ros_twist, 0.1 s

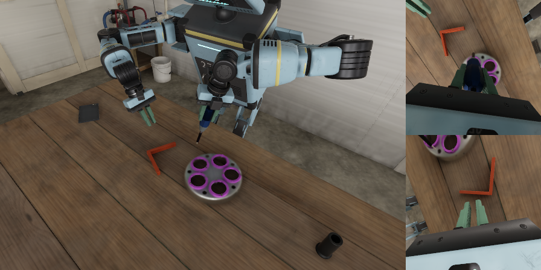R 482 -92 147, -4 39 -92, 97 -20 -13, 13. L 430 140 245, 1 -24 -97, -67 72 -19, 33. Base. Camera 962 459 713, -63 -39 -67, -56 83 4

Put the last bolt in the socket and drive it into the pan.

right_twist: {linear: {x: -0.021, y: -0.230, z: -0.033}, angular: {x: -0.21, y: 0.51, z: -0.74}}
right_gripper: {position: 0.010}
left_twist: {linear: {x: -0.117, y: 0.132, z: -0.066}, angular: {x: 0.57, y: 0.01, z: 0.10}}
left_gripper: {position: 0.000}
cmd_vel: {linear: {x: 0.000, y: 0.000}, angular: {z: 0.00}}
